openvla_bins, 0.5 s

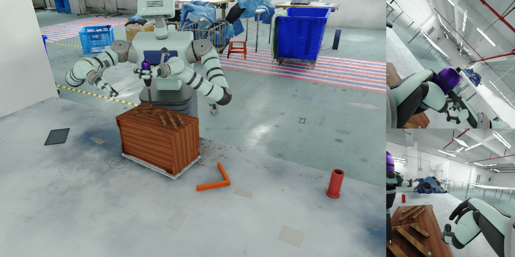R -308 -132 1210, 72 64 27, 15 23 -96, 5, tips 15 27 90, 15 52 91, 6 36 62. L -239 -233 1212, -99 2 -15, -13 -52 84, 0, tips 11 -38 97, 17 -27 98, 5 -37 69. Base. Camera 750, -4 -87 -49

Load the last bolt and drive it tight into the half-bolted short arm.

128 128 128 128 128 128 15 128 128 128 128 128 128 128 128 128 128 131 130 128 128 128 0 128 128 128 128 128 129 128 128 128 128 128 128
